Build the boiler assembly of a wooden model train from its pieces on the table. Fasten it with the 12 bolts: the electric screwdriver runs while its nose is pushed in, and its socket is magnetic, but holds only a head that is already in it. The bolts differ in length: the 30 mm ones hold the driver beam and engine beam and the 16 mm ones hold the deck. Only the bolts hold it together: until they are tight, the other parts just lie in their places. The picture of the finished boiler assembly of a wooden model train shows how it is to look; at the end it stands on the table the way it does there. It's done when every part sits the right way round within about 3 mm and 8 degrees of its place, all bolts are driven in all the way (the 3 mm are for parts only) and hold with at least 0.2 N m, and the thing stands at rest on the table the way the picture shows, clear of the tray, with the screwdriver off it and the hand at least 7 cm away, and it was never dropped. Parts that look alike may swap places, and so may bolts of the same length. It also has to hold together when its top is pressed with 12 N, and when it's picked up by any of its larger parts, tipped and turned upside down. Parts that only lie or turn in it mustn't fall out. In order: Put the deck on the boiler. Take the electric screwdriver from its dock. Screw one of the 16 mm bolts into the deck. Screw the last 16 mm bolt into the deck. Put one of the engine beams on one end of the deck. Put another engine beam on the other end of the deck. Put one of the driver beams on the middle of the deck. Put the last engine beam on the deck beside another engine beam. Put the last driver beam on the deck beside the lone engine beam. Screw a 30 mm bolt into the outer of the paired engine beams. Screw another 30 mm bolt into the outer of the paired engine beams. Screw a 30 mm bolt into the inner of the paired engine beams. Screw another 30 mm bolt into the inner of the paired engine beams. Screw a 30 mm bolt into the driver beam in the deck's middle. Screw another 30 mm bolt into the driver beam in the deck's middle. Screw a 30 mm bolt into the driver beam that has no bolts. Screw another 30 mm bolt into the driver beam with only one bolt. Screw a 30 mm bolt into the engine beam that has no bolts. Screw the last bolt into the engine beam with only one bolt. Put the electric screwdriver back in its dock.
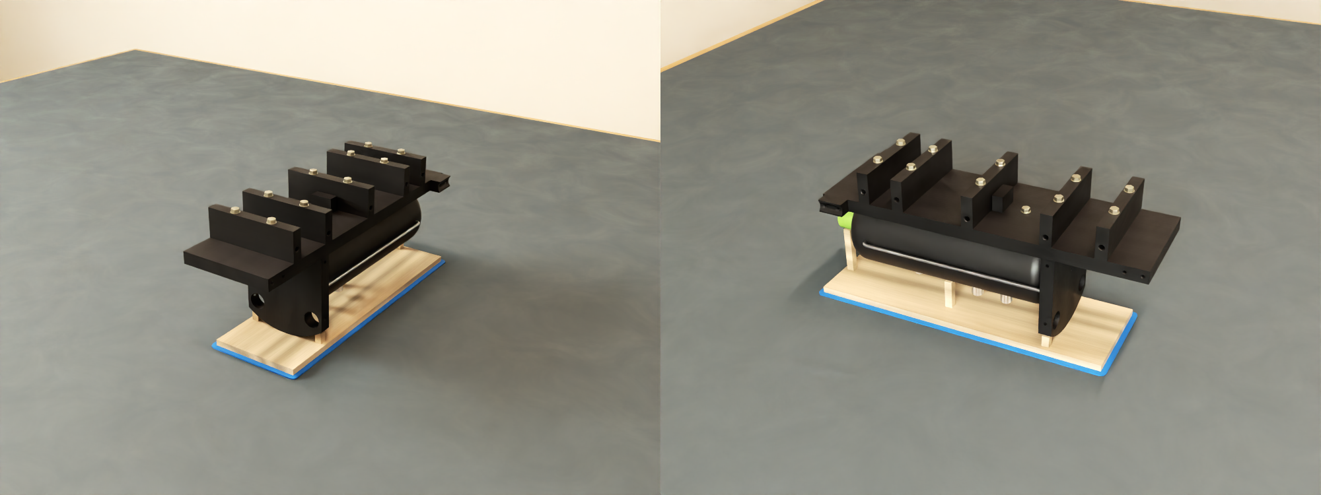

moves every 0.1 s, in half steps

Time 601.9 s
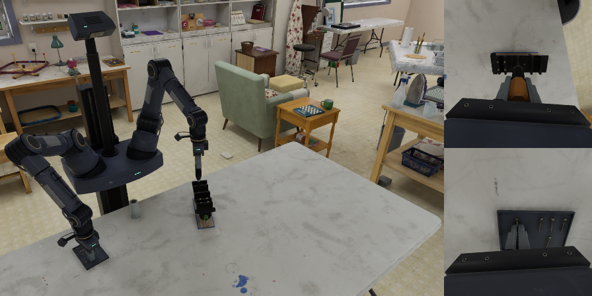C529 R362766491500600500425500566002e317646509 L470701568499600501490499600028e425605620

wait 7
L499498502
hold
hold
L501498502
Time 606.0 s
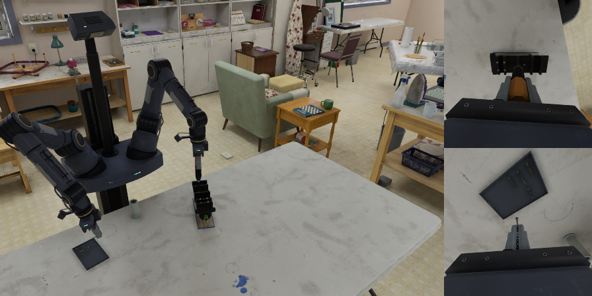C529 R372745504525597505481500598002e309630521 L470702568500600501490499600028e425605620

R544460554524558481500 L501506502
R546464553528558480500 L501506504500500500500
R547466549529556479500
R550468546532556481500 L499506502
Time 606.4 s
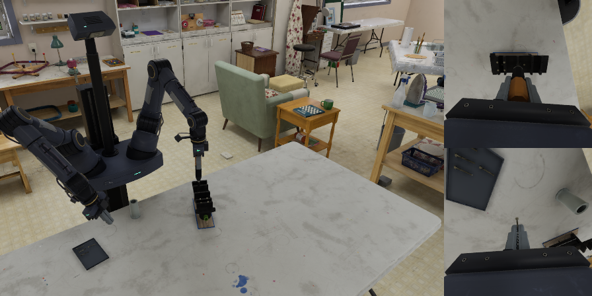C529 R382737516542590509524479595002e307625525 L470702568499600501490499599028e425605620

R554470543534554480500
R557474538536552481500
R557476534539550483500
R559478531543550482500
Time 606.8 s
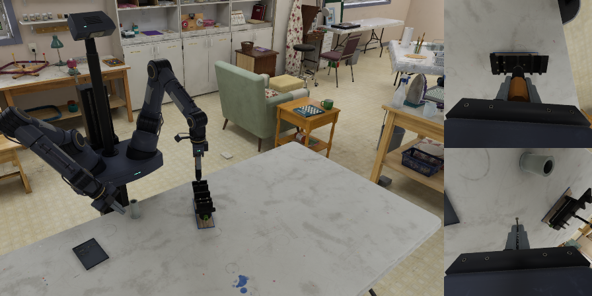C529 R394731524558580512554451568002e307627523 L470702568500600501490499599028e425605620

R557478525543548482500
R560480520545546483500
R563482517549544484500
R563484511551542483500
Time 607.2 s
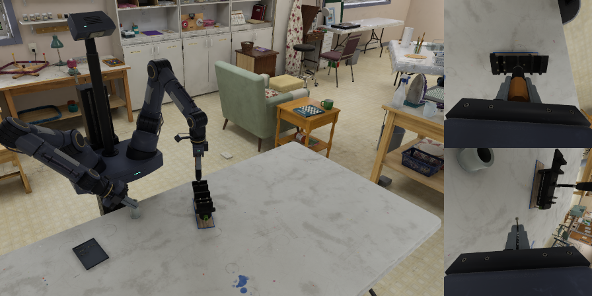C529 R407727528572568515564427524002e307635517 L470702568499600501490499599028e425605620

R563486509551540483500
R564488505551536483500
R566488500556536484500 L501506502
R565492494556532486500
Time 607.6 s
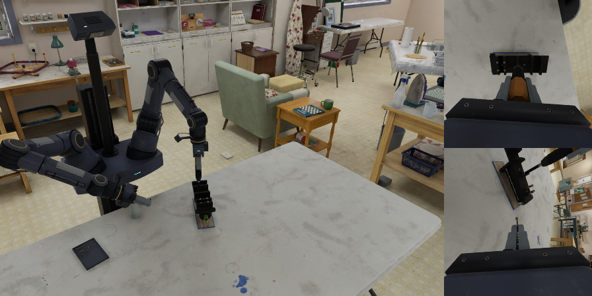C529 R422725529584552517555421474002e307653507 L470702568499600501490499599028e425605620

R564496492558530486500
R562500491560526485500
R561506487560524485500 L499506504
R560512483560522485500
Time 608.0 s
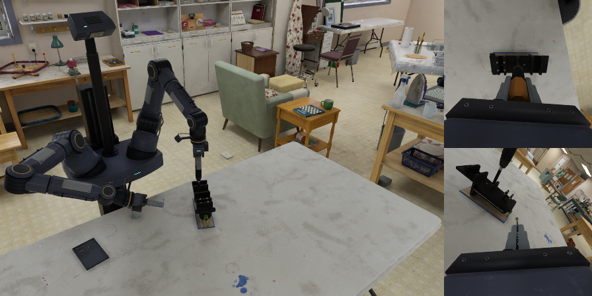C529 R436725527592535519538439431002e310677502 L470703568499600501490499599028e425605619

R558516484561518487500 L499506502
R554522485561516487500
R548528484561514487500
R537534485557510488500
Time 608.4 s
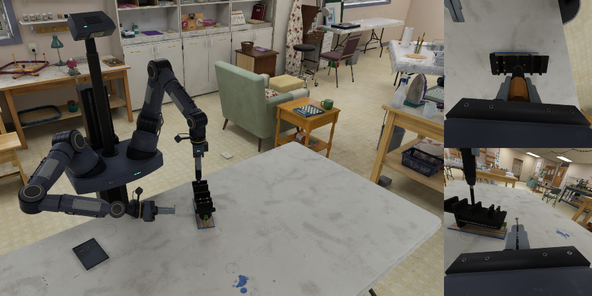C529 R448730522597517519523475406002e316700503 L470703568500600501490499599028e425605619

R526532490547506491500
R519526495533504493500
R512514499517504495500 L499506502
R507504502506502498500
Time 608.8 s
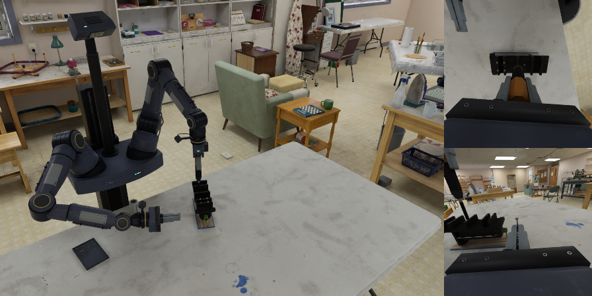C529 R452736521598506519519499402002e320710506 L470703568499600501490499599028e425605619

R502500501
R502498501
L501506502
hold
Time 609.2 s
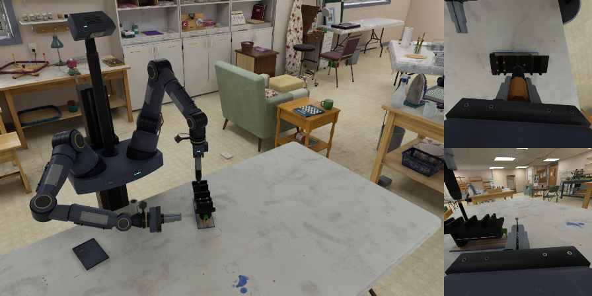C529 R453736521598506519519500402002e321711506 L470703568500600501490499599028e425605619

L499506502
hold
hold
hold
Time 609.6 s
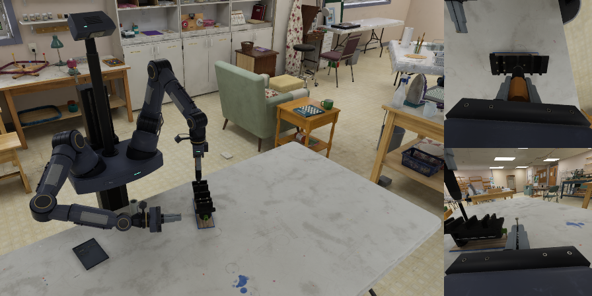C529 R453736521598506519519500402002e321711506 L470703568500600501490499599028e425605619

L501506504
hold
hold
hold
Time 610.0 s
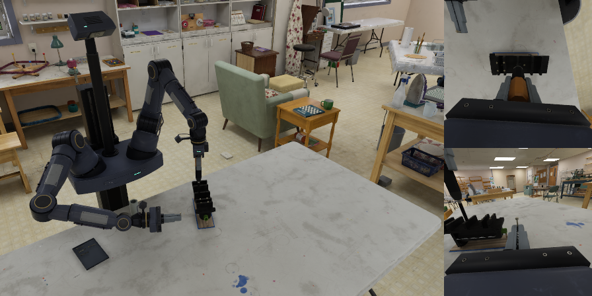C529 R453736521598506519519500402002e321711506 L470703568499600500490499599028e425605619

hold
hold
hold
hold
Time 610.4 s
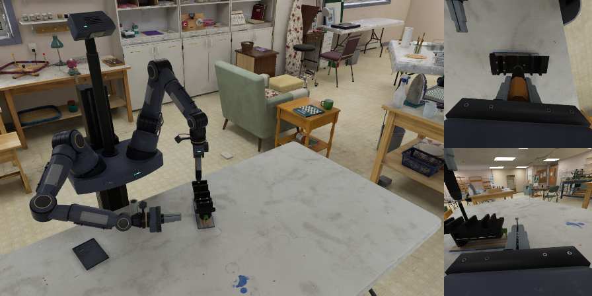C529 R453736521598506519519500402002e321711506 L470703568499600500490499599028e425605619

hold
hold
hold
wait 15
L501500502
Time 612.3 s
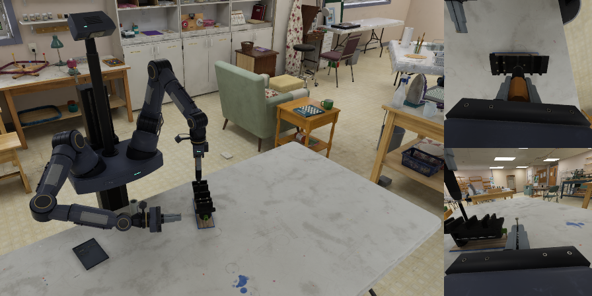C529 R453736521598506519519500402002e321711506 L470703568499600501490499599028e425605619

L501494502
L498482499499508498500
L496470493499518498500
L491454476500530500500
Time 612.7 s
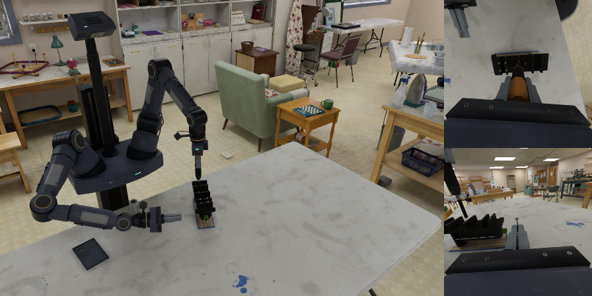C529 R453736521598506519519500402002e321711506 L470699566500600501499499600028e425605621

L485452461500542500500
L480456445500552500500
L475464434500558500500
L471470427500560500500
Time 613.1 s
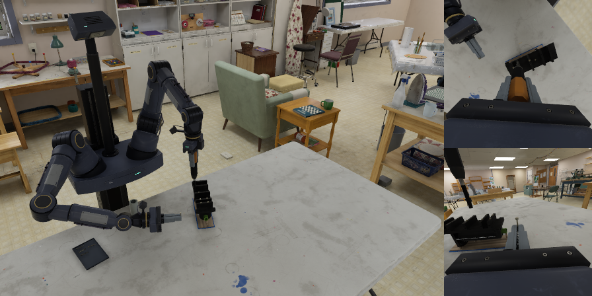C529 R453736521598506519519500402002e321711506 L465690553500600501539499592028e425606617

L470472425498558501500
L471476427498556501500
L473482427500558500500
L473486427500558500500
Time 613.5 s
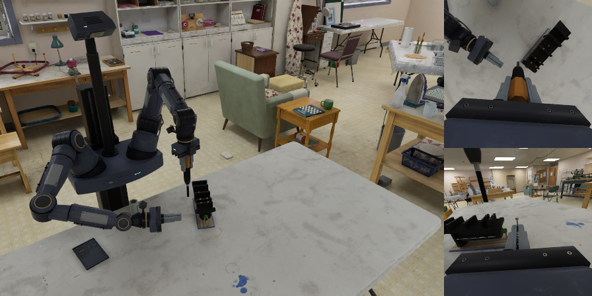C529 R453736521598506519519500402002e321711506 L459686536500600501575499566028e426611607

L471488427498560501500
L474496437498558501500
L479508448498552501500
L485516461500542500500
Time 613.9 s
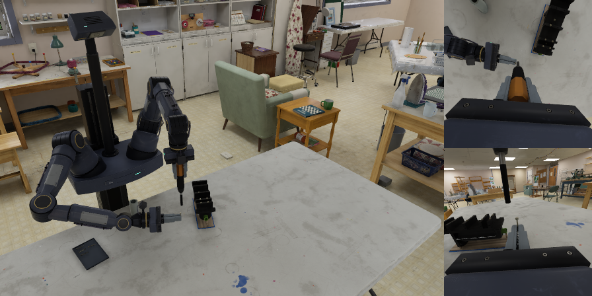C529 R453736521598506519519500402002e321711506 L454687523499600501596500529028e427618597

L491518476499530498500
L495516489498516499500
L498512499498506501500
L499506504500502500500
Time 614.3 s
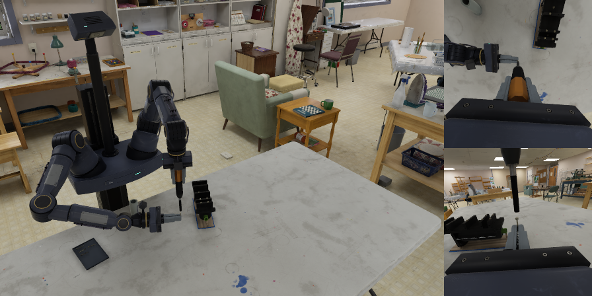C529 R453736521598506519519500402002e321711506 L453690520500600500598500519028e428621594

hold
L499498502
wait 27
L499498502
L497500503
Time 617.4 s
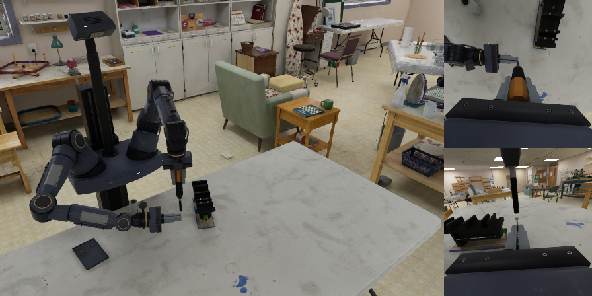C529 R453736521598506519519500402002e321711506 L453691520500600500598500518028e428621594

L497502503
L497502503
L499502502
L499502502
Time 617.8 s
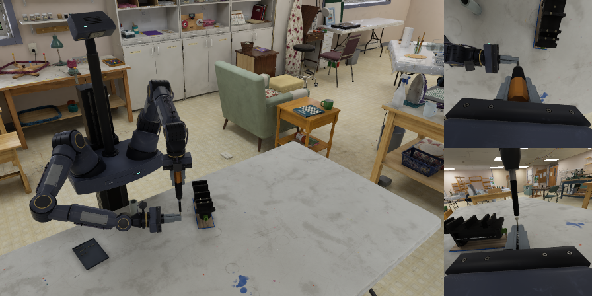C529 R453736521598506519519500402002e321711506 L453692520500600500598500518028e427621594

L499502504
L499502504
L499500502
L499500502500494500500
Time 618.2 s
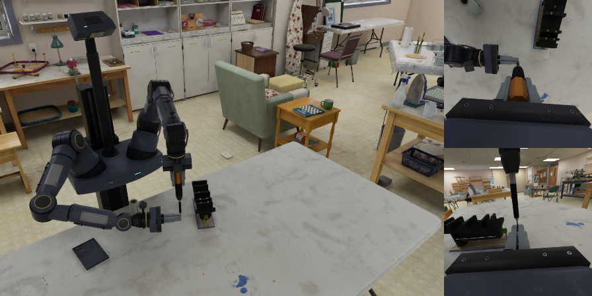C529 R453736521598506519519500402002e321711506 L453693520500600501598500518028e428621594

L499500502500472500500
L499498502498448501500e485504490
L499498502498426501500
L499498502500412500500
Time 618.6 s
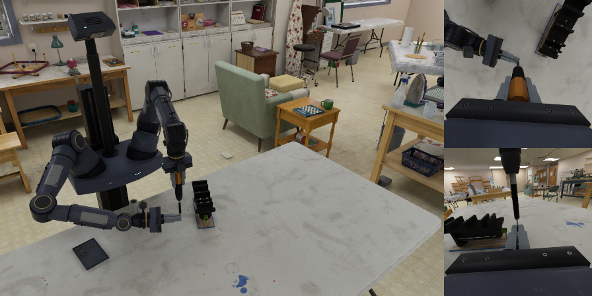C529 R453736521598506519519500402002e321711506 L453693520500600500585500552028e425621593

L501498502500402500500
L501498502500400500500
L501500502500398500500
L501500502500402500500
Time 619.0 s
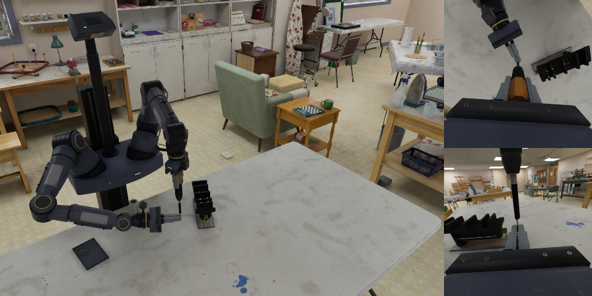C529 R453736521598506519519500402002e321711506 L453693520500600500525500597028e420621591

L499500504500402500500
L499498504500400500500
L499498504500398500500
L499500502500400500500
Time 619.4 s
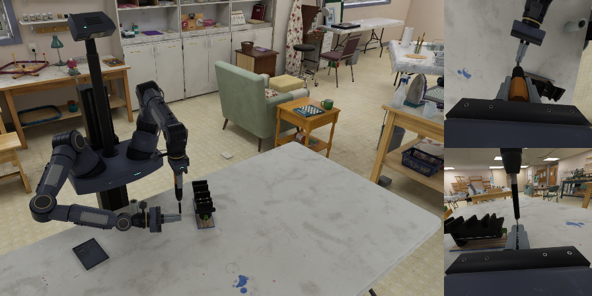C529 R453736521598506519519500402002e321711506 L453693520500600501451499587028e416622589

L499500502500402500500
L499500504500402500500
L499500504500412500500e477510484
L499500504502424499500
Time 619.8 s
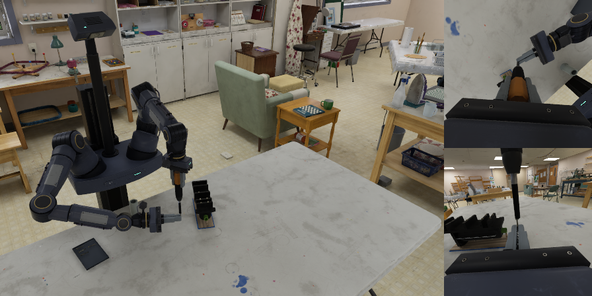C529 R453736521598506519519500402002e321711506 L453693520499600500406499533028e411623586

L499500502502450499500
L501500502500472500500
L499498504500488500500
hold
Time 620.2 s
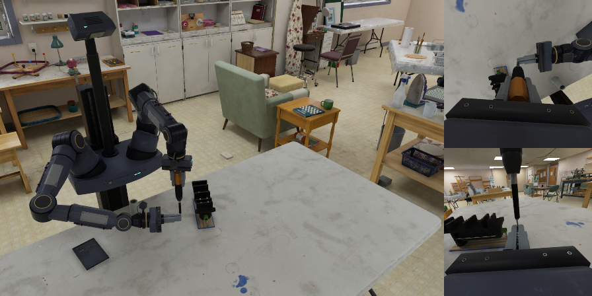C529 R453736521598506519519500402002e321710506 L453693520499600501400499508028e410624585

L499496502
hold
hold
hold
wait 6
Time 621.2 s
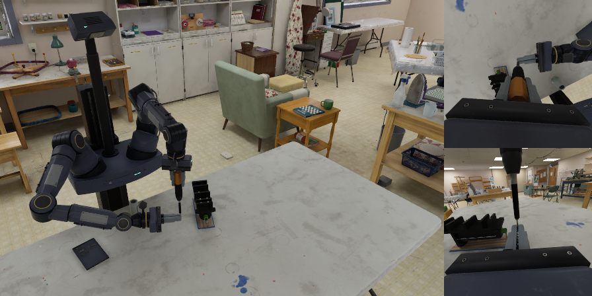C529 R453736521598506519519500402002e321711506 L453693520499600501400499508028e410624585

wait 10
L501496502
L501494502
L499492504
L499490504
L499488502
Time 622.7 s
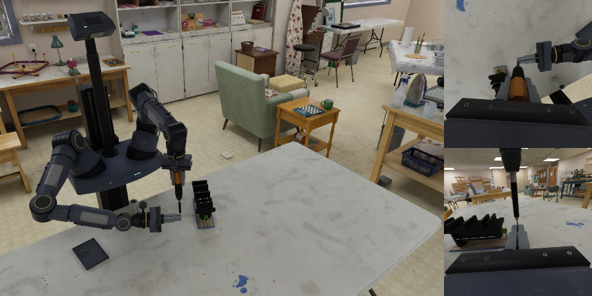C529 R453736521598506519519500402002e321711506 L453692520499600501400499508028e410624585

L501490502
hold
L499494504
hold
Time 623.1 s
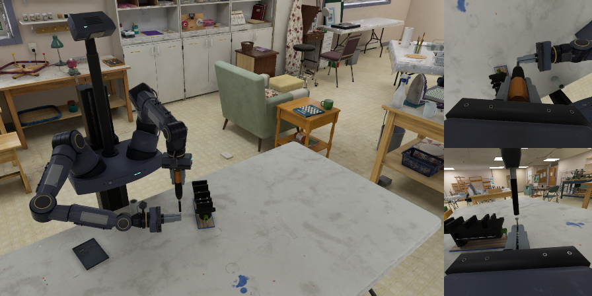C529 R453736521598506519519500402002e321711506 L453691520499600501400499508028e410623585

hold
hold
L501498502
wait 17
L499500502
L501504502
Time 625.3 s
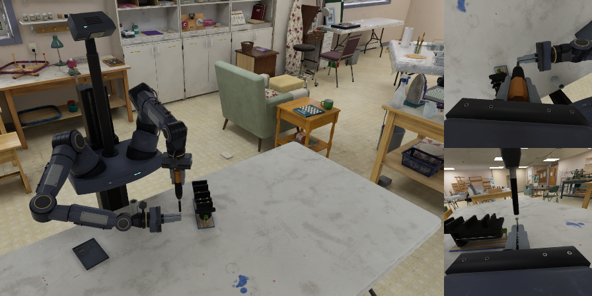C529 R453736521598506519519500402002e321711506 L453691520499600501400499508028e410623585

L501506502
L501504504
L499500504
L499498502499502498500
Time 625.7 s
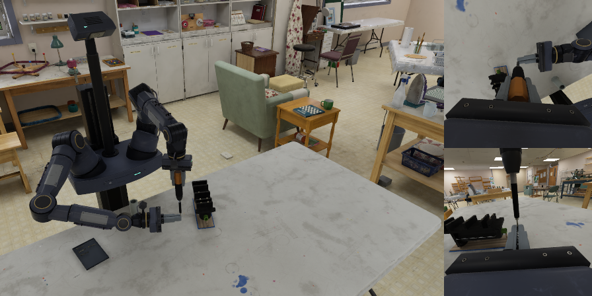C529 R453736521598506519519500402002e321711506 L453693520499600501400499508028e410624585

L499500502500518500500
L499500504501542502500
L501498504500566500500
L501498502500586500500
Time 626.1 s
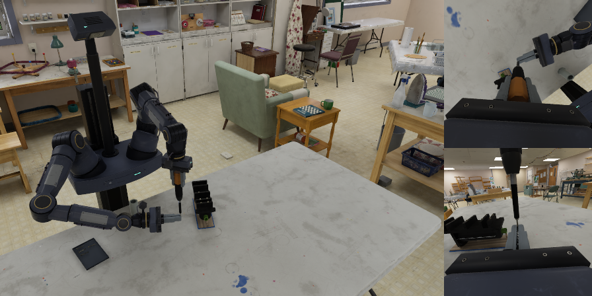C529 R453736521598506519519500402002e321711506 L453693520500600501407499538028e411623586

L499498502500594500500
L499498502500596500500
L499498502499600502500
L499498502499602502500
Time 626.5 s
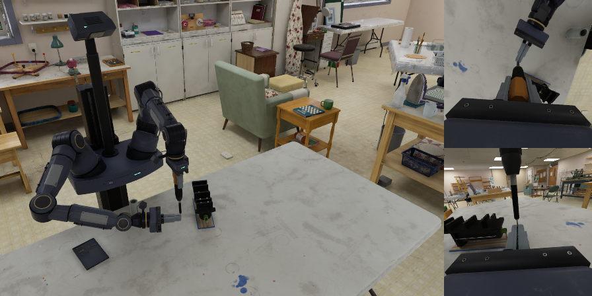C529 R453736521598506518518500402001e321711506 L453694520501600502457499590028e416622588

L499498502498600501500
L499498502498600501500
L499496502501598502500
L499498502501602502500
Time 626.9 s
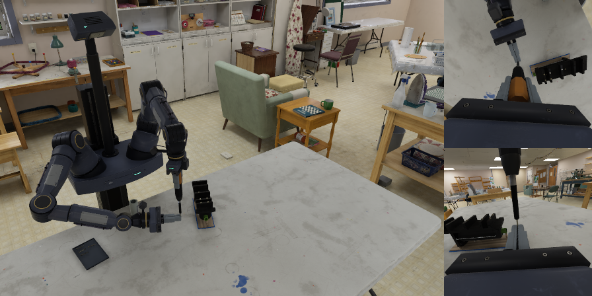C529 R453736521598506518518500402001e321711506 L453694520501600501521499598028e421621591

L499498502498602501500
L499498502498600501500
L499496502498594501500
L499498502498582501500e513504501
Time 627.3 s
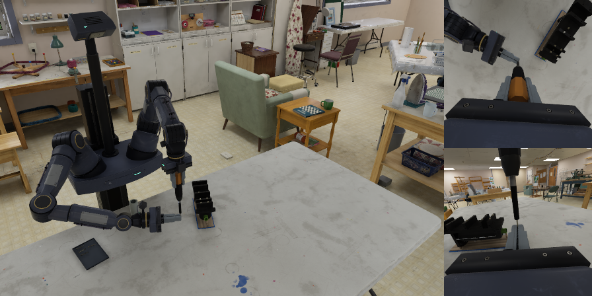C529 R453736521598506518518500402001e321711506 L453694520500600500587500549028e426620593

L499498502500560500500
L499496502500536500500
L499496502498518501500
L499494502
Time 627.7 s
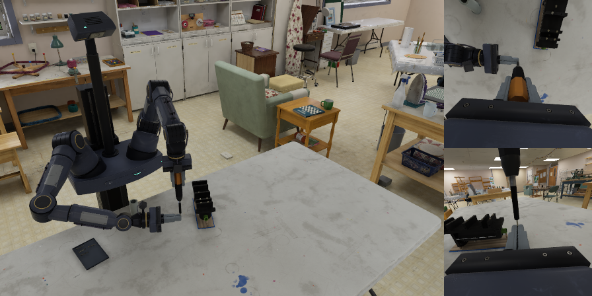C529 R453736521598506519519500402001e321711506 L453694520500600500598500519028e427620594

hold
L499494502
hold
hold
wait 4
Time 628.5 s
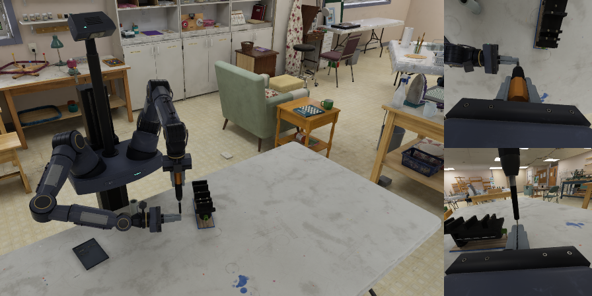C529 R453736521598506519519500402001e320711506 L453694520500600500598500519028e426620594

hold
hold
hold
hold
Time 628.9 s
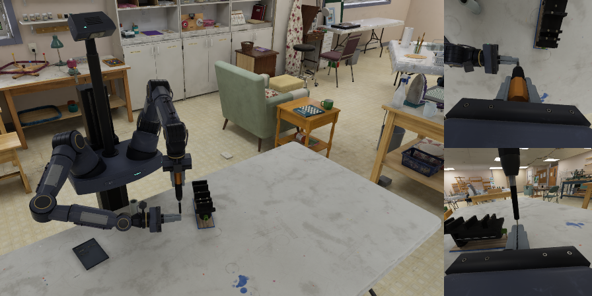C529 R453736521598506519519500402001e321711506 L453694520500600500598500519028e426620594

hold
hold
hold
hold
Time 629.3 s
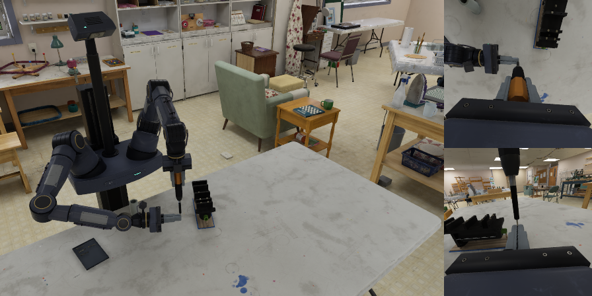C529 R453736521598506519519500402001e321711506 L453694520500600500598500519028e426620594

hold
hold
hold
hold
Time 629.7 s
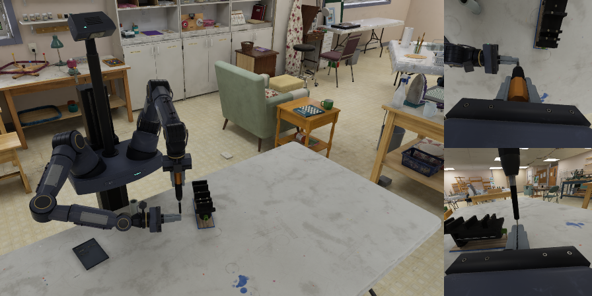C529 R453736521598506519519500402001e321711506 L453694520500600500598500519028e426620594

L499498502
hold
L499498502
R501498504500500500515
R501498502500500500508
R499498502
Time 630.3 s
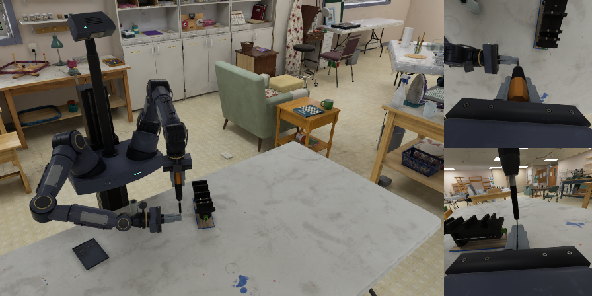C529 R453736521598506519519500402001e321711506 L453694520500600500598500519028e426620594

hold
hold
R501498502
hold
hold
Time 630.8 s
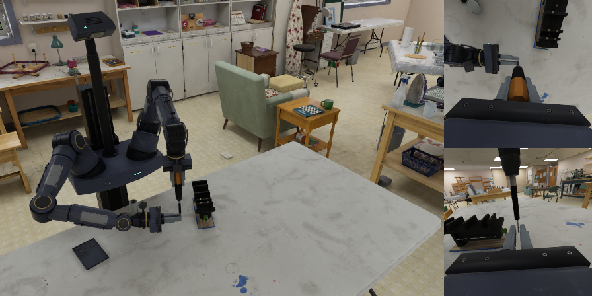C529 R453736521598506519519500402008e321711506 L453694520500600499598500519028e427620594

L501496502502500499500
hold
L499498502
hold
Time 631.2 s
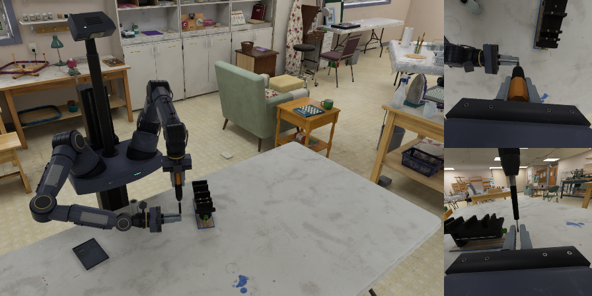C529 R453736521598506519519500402008e321711506 L453694520500600500598500519028e426621594

hold
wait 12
R499498502
R494498502 L502492508500494500500
R485498500498500501500 L506488513500486500500
